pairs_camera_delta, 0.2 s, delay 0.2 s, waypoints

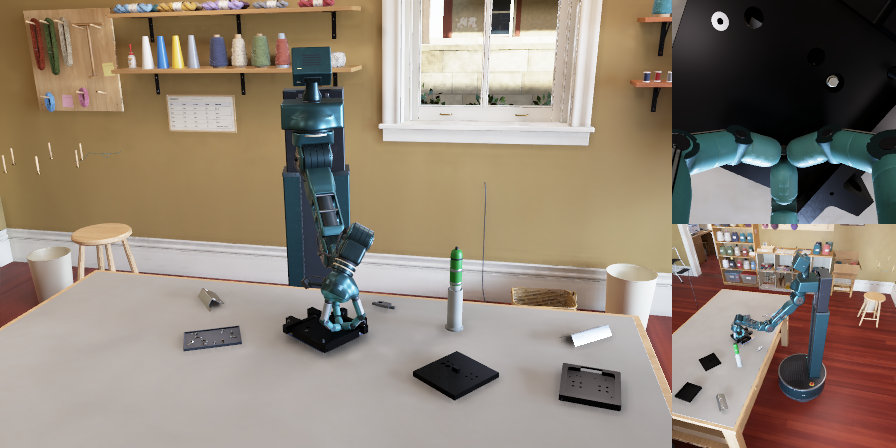R 13 272 1635, 3 95 31, 73 -23 64, 6, tips 0 -12 137, 10 6 136, -10 6 136. Base. Camera 1548, -3 -95 -30

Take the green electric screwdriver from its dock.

position x=+1 y=-3 z=-1 rotation rx=-0.1 ry=+0.0 rz=+0.3 grip=+7 thumb thumb_x=+0 thumb_y=-4 thumb_z=+0 index index_x=+3 index_y=+2 index_z=+0 middle middle_x=-4 middle_y=+2 middle_z=+0 | base forward=+0 left=+0 turn_left=+0.1
